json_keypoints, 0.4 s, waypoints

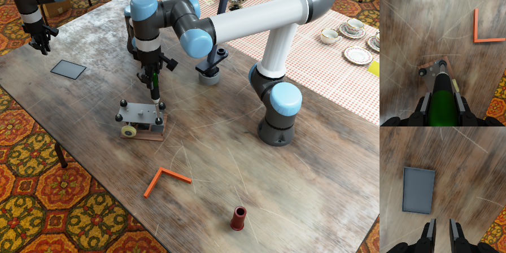R 502 -518 950, 0 0 -100, 88 47 0, 19. L 406 81 1080, 0 0 -100, 96 27 0, 31. Camera 925 739 1859, -46 -43 -78, -68 73 0
{"right": {"points": [502.7, -518.5, 1070.5, 485.2, -527.1, 950.5, 519.5, -508.9, 950.4]}, "left": {"points": [406.4, 80.9, 1200.0, 430.5, 87.9, 1079.9, 381.3, 74.0, 1080.1]}}

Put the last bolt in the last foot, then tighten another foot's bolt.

{"right": {"points": [502.7, -518.5, 1070.5, 485.2, -527.1, 950.5, 519.5, -508.9, 950.5]}, "left": {"points": [405.8, 81.5, 1196.4, 415.4, 84.5, 1076.4, 395.1, 78.8, 1076.5]}}
